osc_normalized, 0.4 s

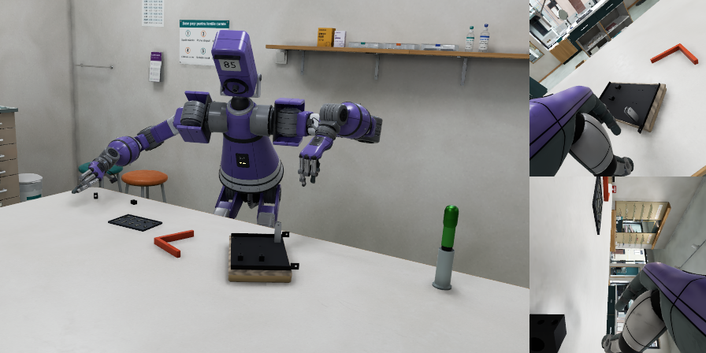R 429 -512 815, 72 -49 -50, 67 69 28, 23, tips 15 20 124, 15 73 126, 6 43 74, -10 41 66. L 541 321 952, 0 0 -100, -91 42 0, 21, tips 15 -21 125, 16 -72 126, 6 -43 74, -10 -40 66. Base. Camera 2094 465 1324, -96 -17 -23, -19 98 4

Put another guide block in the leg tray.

[0.000, 0.000, 0.000, 0.000, 0.000, 0.000, 0.53, 0.000, 0.000, 0.000, 0.000, 0.000, 0.000, 0.000, 0.000, 0.000, 0.000, 0.000, 0.000, 0.000, 0.000, 0.000, 0.000, 0.000, 0.000, 0.55, 0.000, 0.000, 0.000, 0.000, 0.000, 0.000, 0.000, 0.000, 0.000, 0.000, 0.000, 0.000, -0.106, -0.009, -0.179]
